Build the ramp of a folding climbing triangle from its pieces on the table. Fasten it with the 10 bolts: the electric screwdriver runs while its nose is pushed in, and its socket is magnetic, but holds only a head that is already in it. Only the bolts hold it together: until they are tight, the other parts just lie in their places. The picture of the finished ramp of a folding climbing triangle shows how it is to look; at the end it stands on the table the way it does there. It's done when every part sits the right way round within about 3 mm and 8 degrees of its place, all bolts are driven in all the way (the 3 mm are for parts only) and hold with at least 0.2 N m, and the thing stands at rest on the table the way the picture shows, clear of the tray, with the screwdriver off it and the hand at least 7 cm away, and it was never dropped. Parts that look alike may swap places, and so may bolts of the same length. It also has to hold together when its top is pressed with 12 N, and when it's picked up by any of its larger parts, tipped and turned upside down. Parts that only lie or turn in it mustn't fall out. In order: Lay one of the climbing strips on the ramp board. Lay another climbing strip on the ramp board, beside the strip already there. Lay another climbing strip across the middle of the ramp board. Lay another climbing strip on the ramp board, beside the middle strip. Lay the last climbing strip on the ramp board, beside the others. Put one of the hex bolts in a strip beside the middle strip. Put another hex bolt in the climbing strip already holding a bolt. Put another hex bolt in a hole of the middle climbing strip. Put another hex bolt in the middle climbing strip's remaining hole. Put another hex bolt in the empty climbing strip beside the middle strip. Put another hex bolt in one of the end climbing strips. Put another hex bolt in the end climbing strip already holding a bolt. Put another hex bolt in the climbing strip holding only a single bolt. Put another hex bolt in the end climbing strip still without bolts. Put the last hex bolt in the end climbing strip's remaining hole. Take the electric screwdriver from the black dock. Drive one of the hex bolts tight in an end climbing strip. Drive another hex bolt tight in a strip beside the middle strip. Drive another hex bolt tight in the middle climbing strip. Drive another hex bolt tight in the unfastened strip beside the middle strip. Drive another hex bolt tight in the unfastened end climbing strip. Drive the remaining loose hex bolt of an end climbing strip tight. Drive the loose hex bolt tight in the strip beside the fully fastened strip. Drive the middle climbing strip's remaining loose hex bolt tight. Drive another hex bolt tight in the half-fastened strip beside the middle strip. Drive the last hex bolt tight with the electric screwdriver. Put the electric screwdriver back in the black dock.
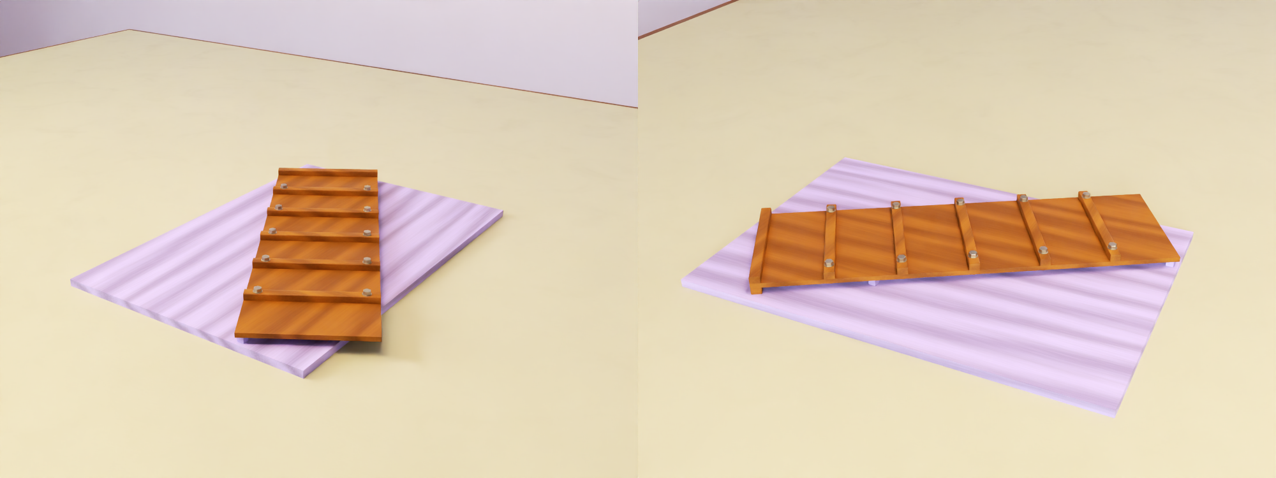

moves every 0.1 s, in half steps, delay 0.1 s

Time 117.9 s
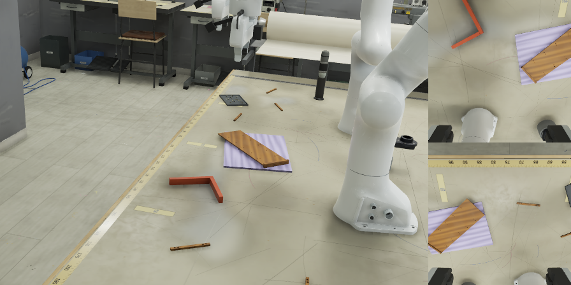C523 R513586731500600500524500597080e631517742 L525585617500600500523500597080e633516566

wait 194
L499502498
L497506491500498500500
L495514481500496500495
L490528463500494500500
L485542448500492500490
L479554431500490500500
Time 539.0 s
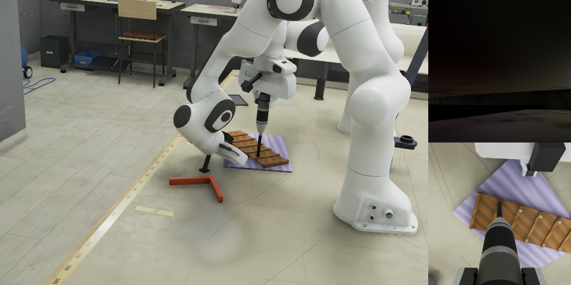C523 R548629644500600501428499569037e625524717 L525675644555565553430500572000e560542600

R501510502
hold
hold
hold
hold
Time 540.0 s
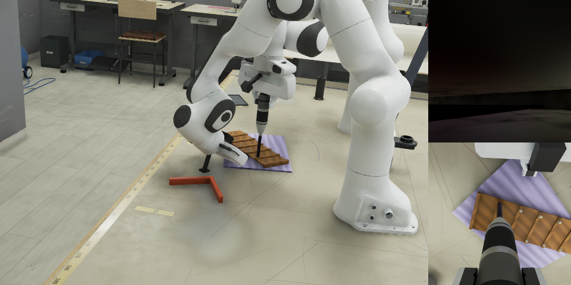C523 R548630644500600501428500569037e625524717 L525675644555565553430500572000e560542600

hold
hold
hold
hold
hold
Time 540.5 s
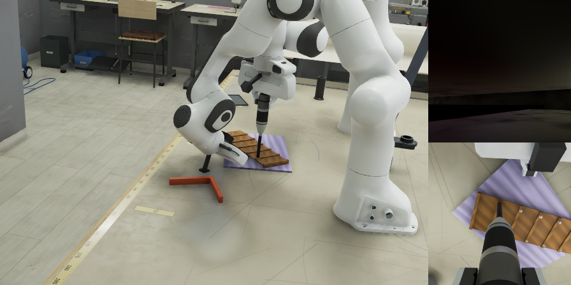C523 R548630644500600501428500569037e625524717 L525675644555565553430500572000e560542600

hold
hold
hold
hold
hold
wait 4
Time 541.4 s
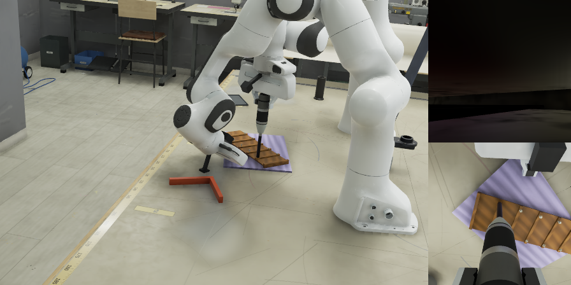C523 R548630644500600501428500569037e625524717 L525675644555565553430500572000e560542600

R500502500
R501498502
R501488502
R501476502
R496470508
R491474516
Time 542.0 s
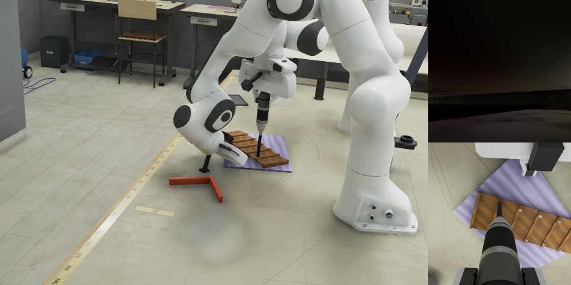C523 R548627645500600500428500569037e626523718 L525675644555565553430500572000e560542600

R481486535
R473488548
R473492548
R481492535
R491494516
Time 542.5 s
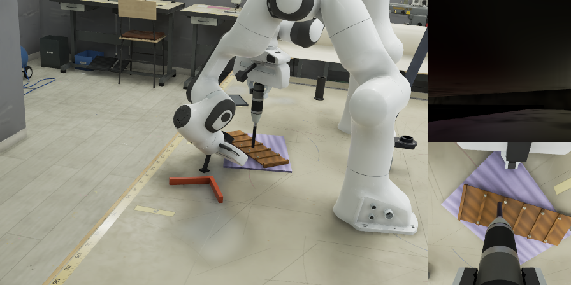C523 R543624655500600500428500569037e627521722 L525675644555565553430500572000e560542599

hold
hold
R500498500
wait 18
R500500500
R498504501
R497508499
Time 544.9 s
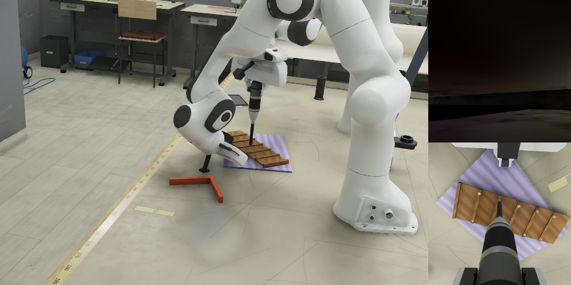C523 R542624656500600501428500569037e627521722 L525675644555565553430500572000e560542599

R497512499
R499514496
R499512498
R500508500
R500504500
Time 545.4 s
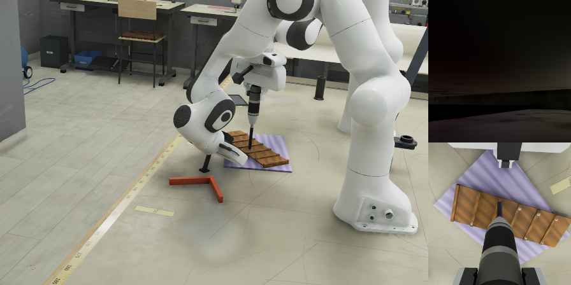C523 R542627656500600501428500569037e625522721 L525675644555565553430500572000e560542599

R500504500
R500504500
R502506499
R500506500
R503508501
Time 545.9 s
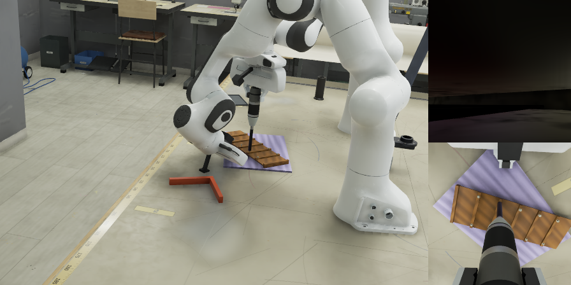C523 R542628656500600500428500569037e625523721 L525675644555565553430500572000e560542599

hold
R501506502
R500506500
R500508500
hold
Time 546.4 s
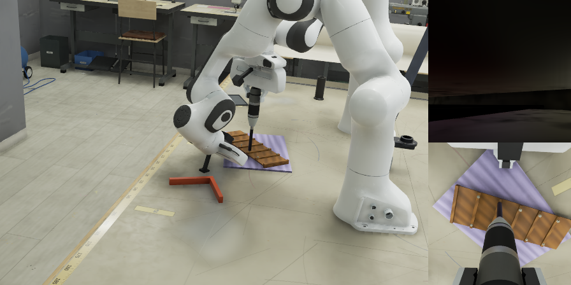C523 R542629656500600501428500569037e625523721 L525675644555565553430500572000e560542599

hold
hold
hold
R503508501
hold
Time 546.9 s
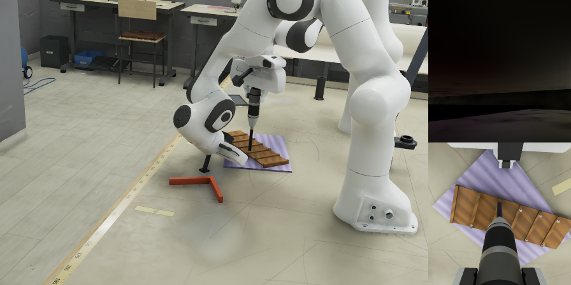C523 R542629656500600501428500569037e625523721 L525675644555565553430500572000e560542599

hold
R500508500
hold
hold
R501508502
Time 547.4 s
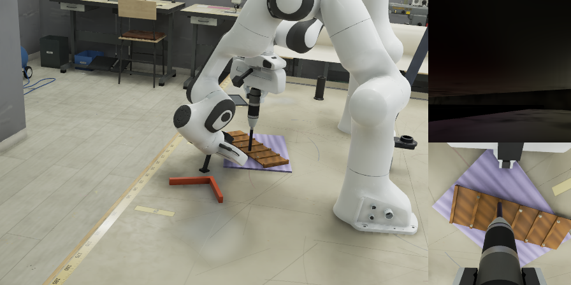C523 R542629655500600501428500569037e624523720 L525675644555565553430500572000e560542599

hold
hold
R503508501
R502510499
hold
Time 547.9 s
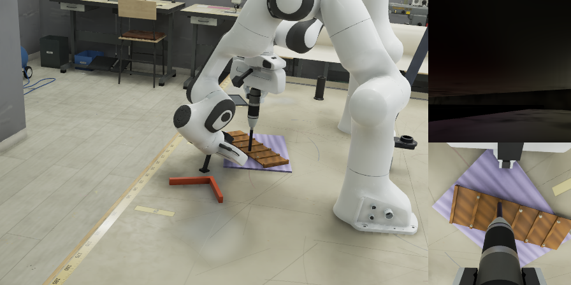C523 R542629656500600501428500569037e624523720 L525675644555565553430500572000e560542599

hold
hold
hold
hold
R500510500
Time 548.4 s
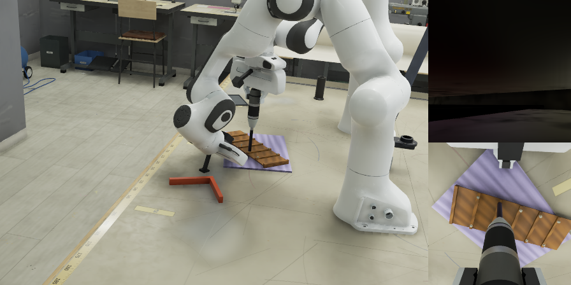C523 R542630655500600501428500569037e624523720 L525675644555565553430500572000e560542599

hold
hold
hold
hold
hold
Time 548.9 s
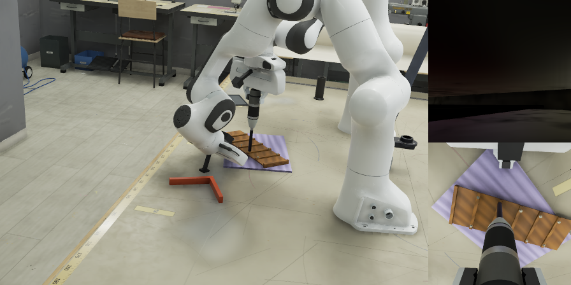C523 R542630655501600501428500569037e624523720 L525675644555565553430500572000e560542599

hold
hold
hold
hold
hold
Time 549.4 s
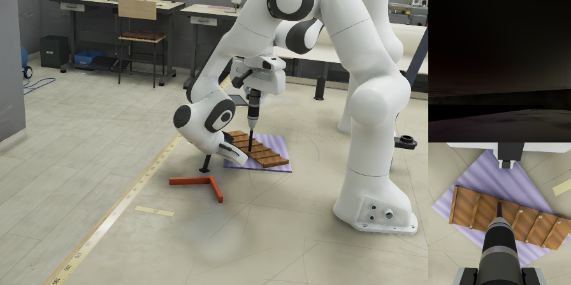C523 R542630655501600501428500569037e624523720 L525675644555565553430500572000e560542599

hold
hold
hold
hold
hold
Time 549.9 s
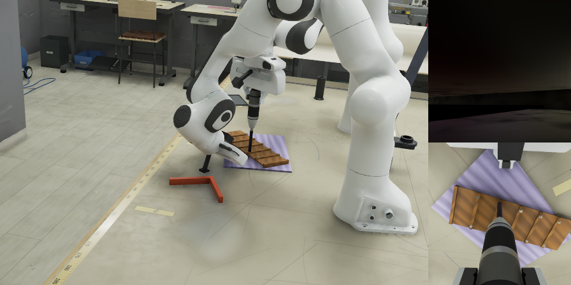C523 R542630655501600501428500569037e624523720 L525675644555565553430500572000e560542599

hold
hold
hold
hold
hold
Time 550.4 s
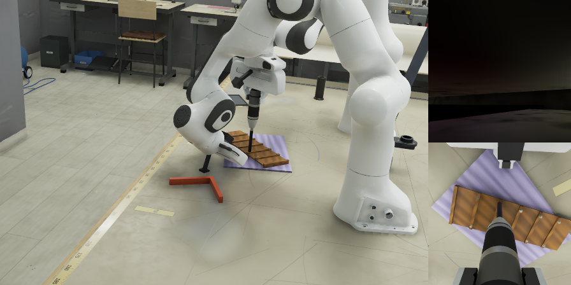C523 R542630655501600501428500569037e624523720 L525675644555565553430500572000e560542599

hold
R501502502
R501496502
R501486502
R501474502
R496468506
R490474514
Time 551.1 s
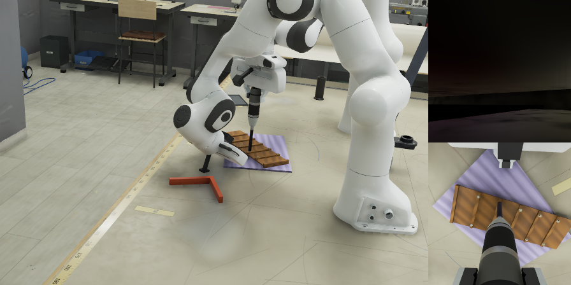C523 R542626656500600500428500569037e626522722 L525675644555565553430500572000e560542599

R482486532
R471488549
R473492548
R480494537
R489496517
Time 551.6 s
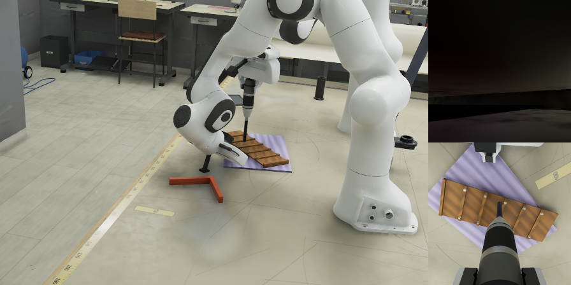C523 R536623665500600500428500569037e626521725 L525675644555565553430500572000e560542599

hold
R500498500
hold
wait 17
R500500500
R502506499
